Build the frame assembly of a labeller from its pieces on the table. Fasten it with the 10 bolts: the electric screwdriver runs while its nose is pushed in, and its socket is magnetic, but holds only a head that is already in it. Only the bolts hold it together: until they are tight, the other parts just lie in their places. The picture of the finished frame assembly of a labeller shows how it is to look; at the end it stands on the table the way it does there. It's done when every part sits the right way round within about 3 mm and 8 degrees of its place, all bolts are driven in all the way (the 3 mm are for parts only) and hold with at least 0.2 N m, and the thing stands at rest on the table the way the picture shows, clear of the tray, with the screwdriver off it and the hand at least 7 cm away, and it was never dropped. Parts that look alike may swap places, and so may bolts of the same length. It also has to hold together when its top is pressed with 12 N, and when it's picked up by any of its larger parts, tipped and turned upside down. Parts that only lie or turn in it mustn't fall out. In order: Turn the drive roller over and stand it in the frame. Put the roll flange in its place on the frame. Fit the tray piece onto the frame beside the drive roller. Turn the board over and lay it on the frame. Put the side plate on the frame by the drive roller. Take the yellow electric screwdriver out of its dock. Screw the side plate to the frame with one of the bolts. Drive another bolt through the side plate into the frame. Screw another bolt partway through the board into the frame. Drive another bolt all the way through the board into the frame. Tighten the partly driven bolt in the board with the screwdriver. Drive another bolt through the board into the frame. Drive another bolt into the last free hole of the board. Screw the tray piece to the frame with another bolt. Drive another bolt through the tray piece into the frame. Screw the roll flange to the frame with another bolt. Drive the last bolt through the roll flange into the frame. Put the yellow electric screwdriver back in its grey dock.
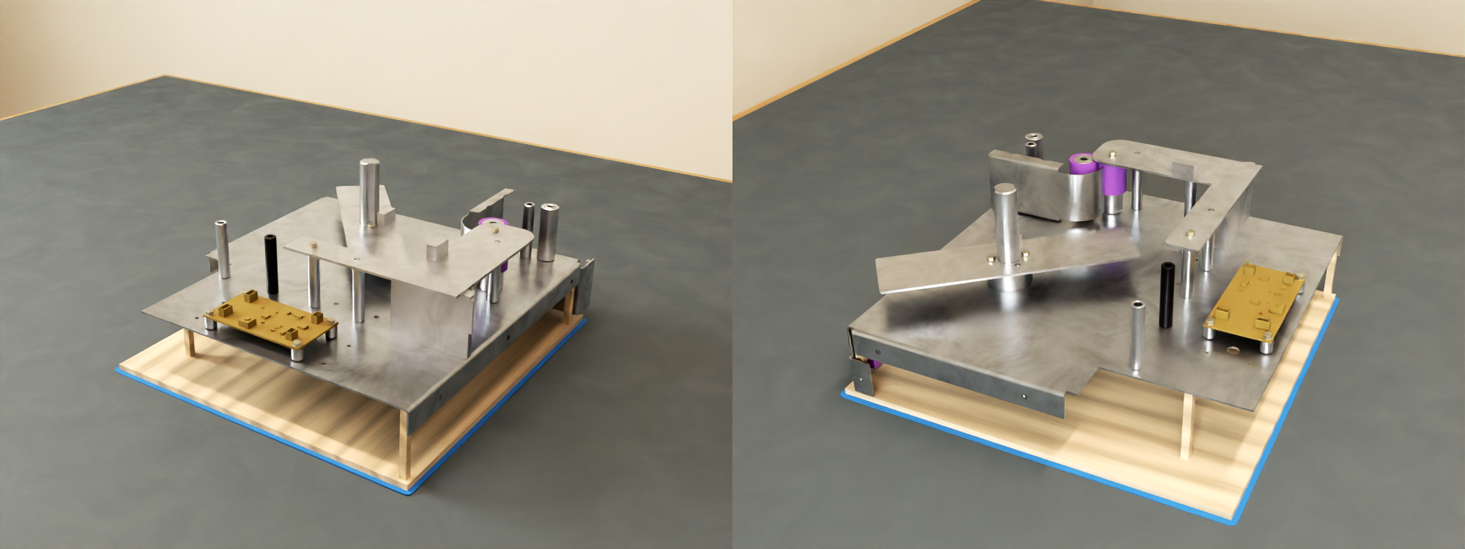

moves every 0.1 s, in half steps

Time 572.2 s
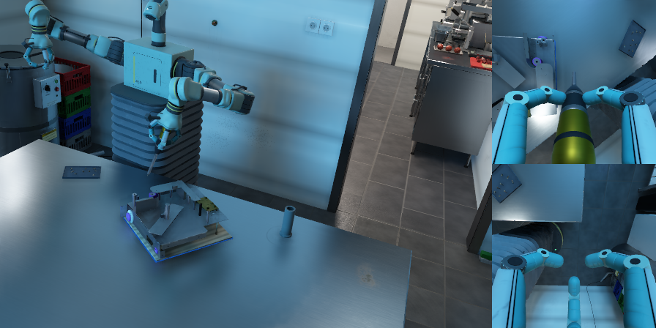C527 R295669761500600500435500576036t500474633i523513633m478513633e278639824 L445690641473596506411473538028t500522632i519490632m481489632e512654682

L601458429503468471500i475513480
L602464428502468470500
L604476427502466470500
L604486427500466470500
L599502430499468471500
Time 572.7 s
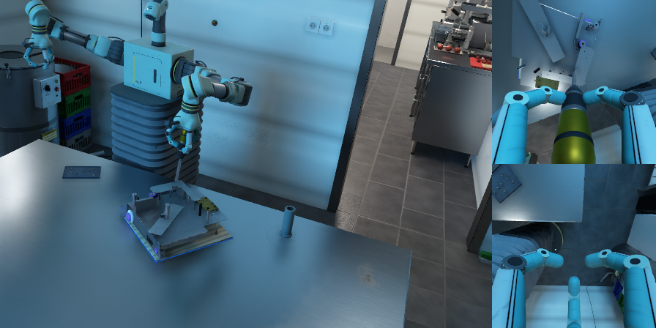C527 R295669761500600500435500576036t500474633i523513633m478513633e278639824 L467685626491600504402491515028t500522632i519490632m481489632e509646681

L592512438497472472500
L571518454498480479500
L546516471497486486500
L522510486
hold
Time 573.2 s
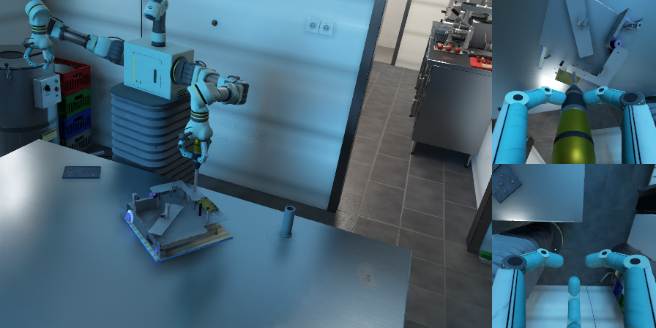C527 R295669761500600500435500576036t500474633i523513633m478513633e278639824 L479689617502600503400502502028t500522632i519490632m481489632e506644679

hold
L501496502499500498500
hold
hold
hold
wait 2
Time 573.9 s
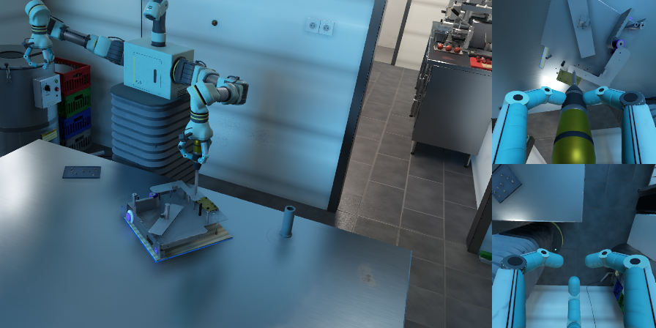C527 R295669761500600500435500576036t500474633i523513633m478513633e278639824 L479689617503600502400503502028t500522632i519490632m481489632e506645679

hold
hold
hold
hold
Lm521511483
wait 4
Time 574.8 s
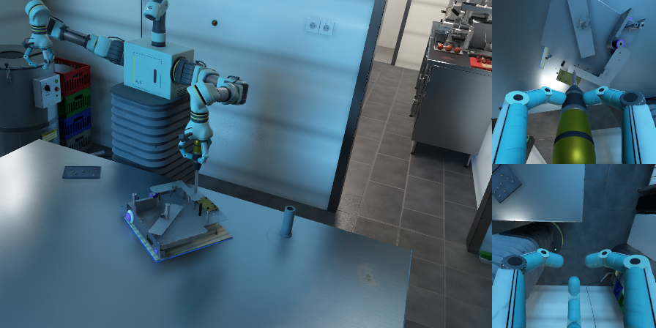C527 R295669761500600500435500576036t500474633i523513633m478513633e278639824 L479689617503600502400503502028t500522632i519490632m481489632e506645679

hold
hold
hold
hold
Li475512480
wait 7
Lt501486490
hold
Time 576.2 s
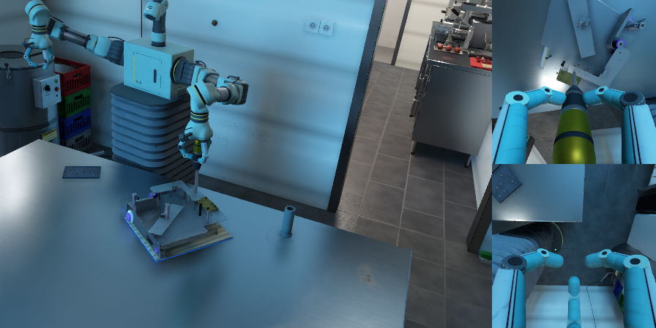C527 R295669761500600500435500576036t500474633i523513633m478513633e278639824 L479689617503600502400503502028t500522632i518489632m480489632e506645679

hold
hold
hold
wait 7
L500496504
L502500504499500503500
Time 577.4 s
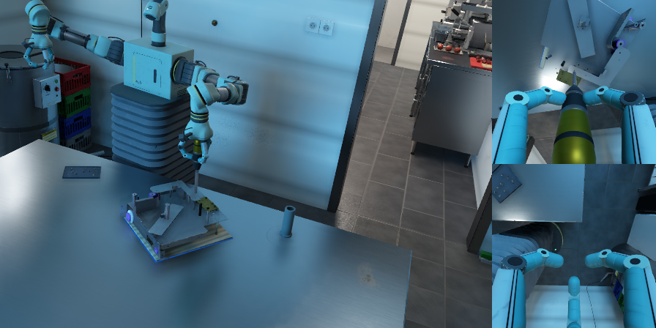C527 R295669761500600500435500576036t500474633i523513633m478513633e278639824 L479689617503600502400503502028t500522632i518489632m480489632e506645679

L504504503
L504506503
L501502502499500503500m522510483
hold
hold
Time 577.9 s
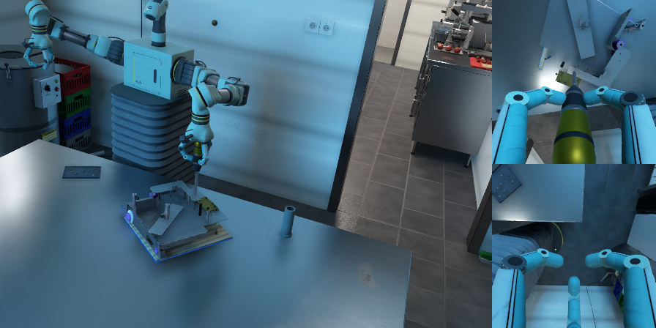C527 R295669761500600500435500576036t500474633i523513633m478513633e278639824 L479691617501600502400501502028t500522632i518489632m480489632e507646679

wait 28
L502494504
hold
L502496504
L502500504
L499502503
L499504503
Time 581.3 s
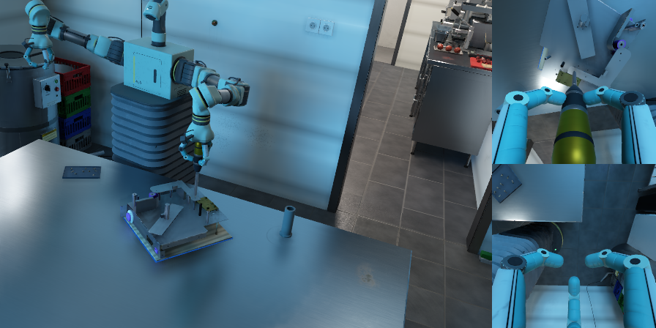C527 R295669761500600500435500576036t500474633i523513633m478513633e278639824 L480691617501600502400501502028t500522632i518489632m480489632e507646679

L499504503i475512479
L500504504
L500506504i475512480
L499496503
L501494502
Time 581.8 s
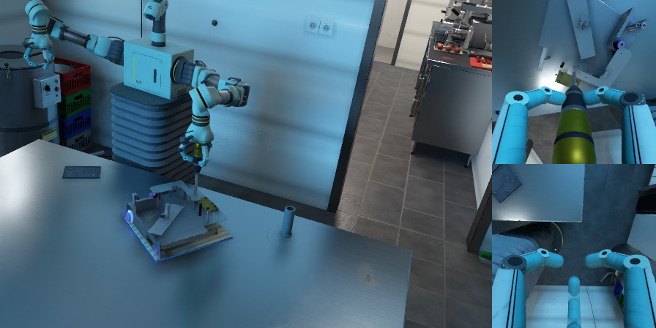C527 R295669762500600500435500576036t500474633i523513633m478513633e278639824 L479692617501600502400501502028t500522632i519489632m480489632e507647679

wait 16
Li475512479
hold
hold
hold
hold
hold
hold
hold
hold
hold
hold
hold
hold
hold
hold
L499494503
L500492504
